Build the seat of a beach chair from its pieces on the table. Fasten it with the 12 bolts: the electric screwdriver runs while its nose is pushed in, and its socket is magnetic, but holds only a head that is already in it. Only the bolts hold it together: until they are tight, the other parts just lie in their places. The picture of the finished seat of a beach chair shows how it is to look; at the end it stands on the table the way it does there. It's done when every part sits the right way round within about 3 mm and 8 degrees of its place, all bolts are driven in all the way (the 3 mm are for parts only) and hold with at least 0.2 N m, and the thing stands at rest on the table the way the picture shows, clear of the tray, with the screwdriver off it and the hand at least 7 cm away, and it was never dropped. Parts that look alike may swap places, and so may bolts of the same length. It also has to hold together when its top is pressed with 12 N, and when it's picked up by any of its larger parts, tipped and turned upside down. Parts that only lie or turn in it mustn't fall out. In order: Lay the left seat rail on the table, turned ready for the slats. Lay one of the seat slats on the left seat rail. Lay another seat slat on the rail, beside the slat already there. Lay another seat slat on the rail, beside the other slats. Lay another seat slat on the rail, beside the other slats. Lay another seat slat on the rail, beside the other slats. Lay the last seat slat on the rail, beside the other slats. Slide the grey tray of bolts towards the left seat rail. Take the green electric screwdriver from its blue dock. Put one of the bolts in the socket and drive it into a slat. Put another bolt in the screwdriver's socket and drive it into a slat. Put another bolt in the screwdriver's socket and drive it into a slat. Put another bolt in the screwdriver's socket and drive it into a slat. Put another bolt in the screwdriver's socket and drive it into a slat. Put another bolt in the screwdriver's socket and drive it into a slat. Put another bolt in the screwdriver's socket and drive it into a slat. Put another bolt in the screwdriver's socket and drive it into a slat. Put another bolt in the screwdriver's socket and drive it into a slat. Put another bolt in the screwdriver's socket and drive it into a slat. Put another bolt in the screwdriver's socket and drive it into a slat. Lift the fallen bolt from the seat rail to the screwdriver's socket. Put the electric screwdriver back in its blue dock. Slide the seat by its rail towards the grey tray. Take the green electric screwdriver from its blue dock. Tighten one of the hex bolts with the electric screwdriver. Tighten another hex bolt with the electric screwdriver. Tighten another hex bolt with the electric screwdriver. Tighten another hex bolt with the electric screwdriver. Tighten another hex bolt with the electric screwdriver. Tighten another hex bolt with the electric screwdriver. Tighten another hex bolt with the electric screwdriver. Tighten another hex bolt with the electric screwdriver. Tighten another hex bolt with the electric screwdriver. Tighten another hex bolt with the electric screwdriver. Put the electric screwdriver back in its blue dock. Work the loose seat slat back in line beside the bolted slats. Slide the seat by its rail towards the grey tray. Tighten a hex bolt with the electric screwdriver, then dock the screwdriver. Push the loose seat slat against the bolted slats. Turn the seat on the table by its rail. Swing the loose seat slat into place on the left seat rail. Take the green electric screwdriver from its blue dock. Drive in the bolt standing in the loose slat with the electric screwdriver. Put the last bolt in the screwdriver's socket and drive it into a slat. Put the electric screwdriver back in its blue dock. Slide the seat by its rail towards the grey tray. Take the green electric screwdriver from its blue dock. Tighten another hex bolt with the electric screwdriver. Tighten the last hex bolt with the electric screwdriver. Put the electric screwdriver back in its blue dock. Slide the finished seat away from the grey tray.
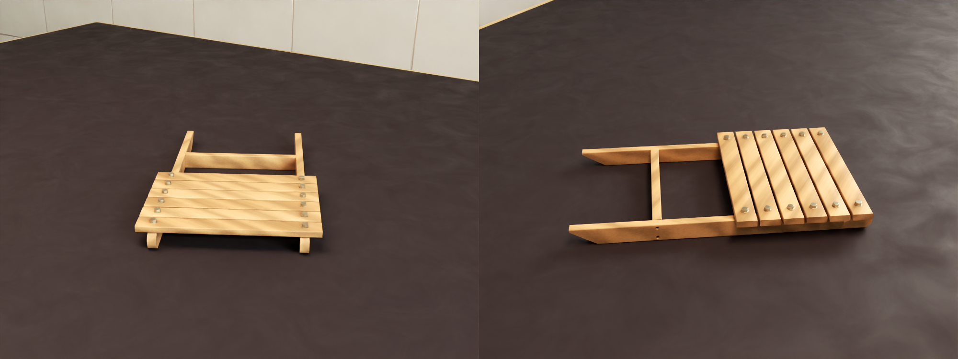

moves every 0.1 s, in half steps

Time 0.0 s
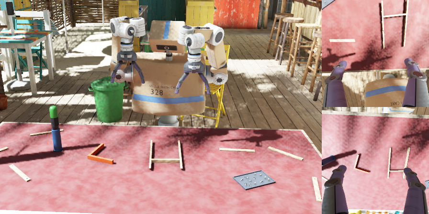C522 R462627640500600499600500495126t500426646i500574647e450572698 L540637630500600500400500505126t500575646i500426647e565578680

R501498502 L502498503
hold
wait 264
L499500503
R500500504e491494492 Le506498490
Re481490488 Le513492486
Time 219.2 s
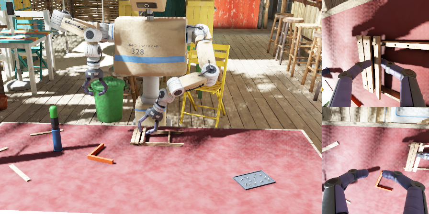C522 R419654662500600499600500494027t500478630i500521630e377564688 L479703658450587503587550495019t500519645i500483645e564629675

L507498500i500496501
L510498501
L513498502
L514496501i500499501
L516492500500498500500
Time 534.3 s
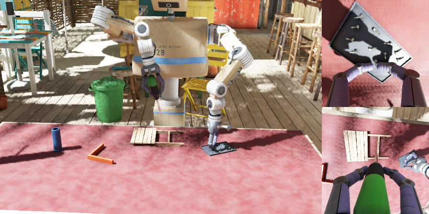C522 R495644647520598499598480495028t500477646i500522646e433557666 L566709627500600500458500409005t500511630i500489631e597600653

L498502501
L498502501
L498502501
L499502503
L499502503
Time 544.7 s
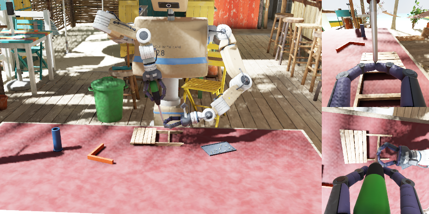C522 R497651647520598499598480495028t500478646i500522646e435561664 L504687646403525505505500600000t500507629i500494630e606643681

R501502502
R500502500
R499504503
R499504503
R501506502
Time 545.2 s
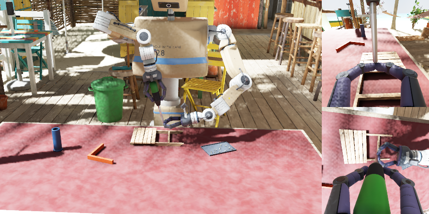C522 R497652647520598499598480495028t500478646i500522646e435562663 L504687646403524505505500600000t500507630i500494630e606643681

Lt500490493
R502504503t500528487
R500502504
hold
hold
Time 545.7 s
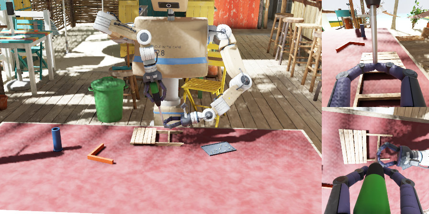C522 R497653647520598499598480495028t500478646i500522646e435563663 L504687646403524505505500600000t500507629i500494630e606643681

R499502503
R499500503
R499496503
R498494504
R498494504
R499494503i500461479
hold
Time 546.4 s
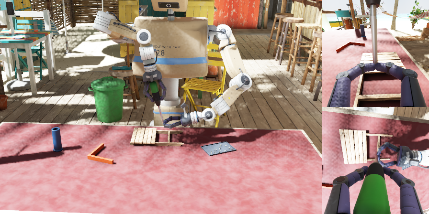C522 R497652647520598499598480495028t500478646i500522646e435562663 L504686646403524505505500600000t500507630i500494630e606643681

hold
hold
hold
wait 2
R499494503 Lt500495497i500509495
R498492504 Lt500501500i500501500
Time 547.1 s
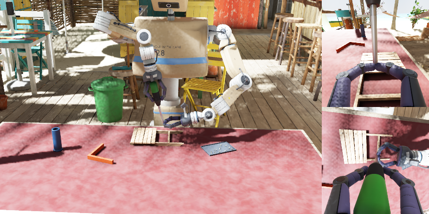C522 R497652647519598499598480495028t500478646i500522646e435562663 L504686646403524505505500600000t500507630i500494630e606643681

R497492502 Lt500502500i500498500
R497492502 Lt500504500i500495500
R486490499 Lt500507500i500492500
R466488497500500504500
R441492486502500511500e483484510 L508496502t500503500
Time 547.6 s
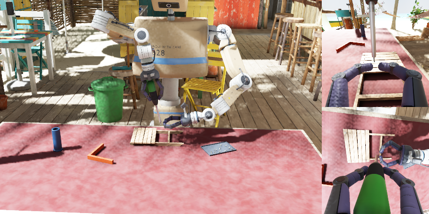C522 R492650646518598499598482495028t500478646i500522646e433561664 L504686646403524505505500600011t500514630i500487630e606643681

R420502470500500516500 L524494502501500497500t500501500
R410510460500500521500 L538502506500500493500
R411516459501500522500 L542520513498500489500
R424524465500500521500 L535536517498500489500
R438532473500500516500 L522542517499500491500
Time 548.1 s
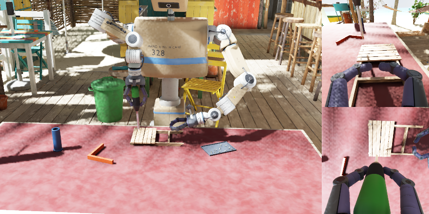C522 R470656636501600500600499495028t500478646i500522646e430561665 L513692648405531504505500600012t500515630i500486631e612642683

R460536484500500512500 L509536516500500493500
R480534493498500508500 L503528512
R494526501499500505500 L502518508500500496500
L500506504
hold
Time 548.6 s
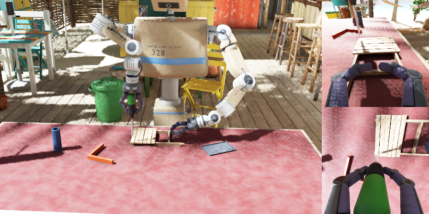C522 R466663634496600500600504495028t500478646i500522646e432565663 L514698650406535504505500600012t500515630i500486631e612643684

hold
hold
hold
hold
hold
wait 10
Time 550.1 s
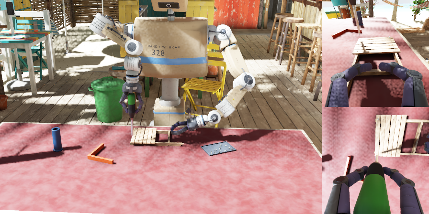C522 R467663634496600500600504495028t500478646i500522646e432565663 L514698650406535504505500600012t500515630i500486631e612643684

hold
hold
hold
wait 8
R499498503
R499506505
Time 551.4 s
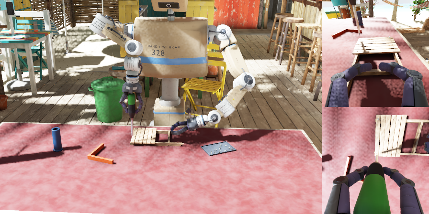C522 R467663634496600500600504495028t500478646i500522646e432565663 L514698650406535504505500600012t500515630i500486631e612643684

R498512508e503506498
R498512508 Le498494492
R501506506
R500502504
R499502503
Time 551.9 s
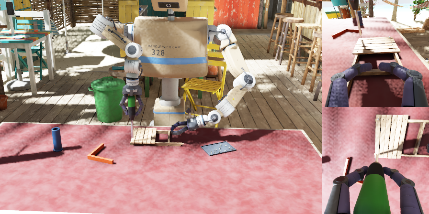C522 R466666635496600500600504495028t500478646i500522646e432567662 L514698650406535504505500600012t500515630i500486631e612642684

hold
R499496503
hold
hold
hold
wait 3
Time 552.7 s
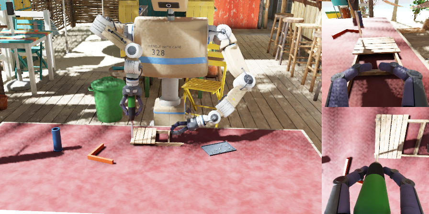C522 R466667635496600500600504495028t500478646i500522646e432567662 L514698650406535504505500600012t500515630i500486631e612642684

hold
hold
hold
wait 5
R500496504
R500498504
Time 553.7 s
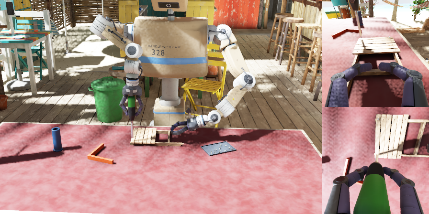C522 R466667636496600500600504495028t500478646i500522646e432567662 L514698650406535504505500600012t500515630i500486631e612642684

R500500504
hold
R499498503
R499498503
R499500503
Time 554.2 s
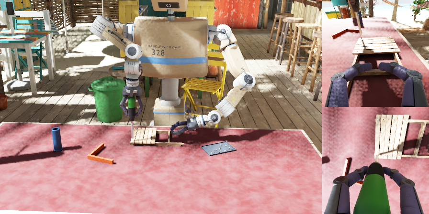C522 R467668636496600500600504495028t500478646i500522646e432568662 L514698650406535504505500600012t500515630i500486631e612642684

hold
hold
hold
hold
hold
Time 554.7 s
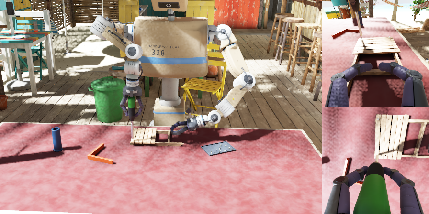C522 R467668636496600500600504495028t500478646i500522646e432568662 L514698650406535504505500600012t500515630i500486631e612642684

hold
hold
hold
hold
hold
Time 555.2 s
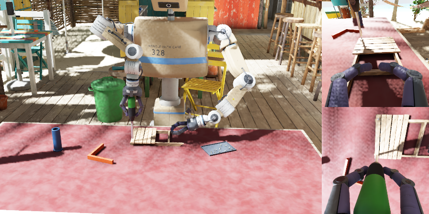C522 R467668636495600500600505495028t500478646i500522646e432568662 L514698650406535504505500600012t500515630i500486631e612642684

hold
hold
hold
hold
hold
hold
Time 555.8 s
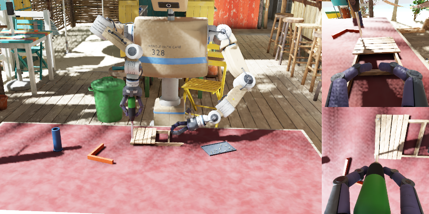C522 R467668636495600500600505495028t500478646i500522646e432568662 L514698650406535504505500600012t500515630i500486631e612642684

R498496504
R499494503
hold
hold
hold
R499498503
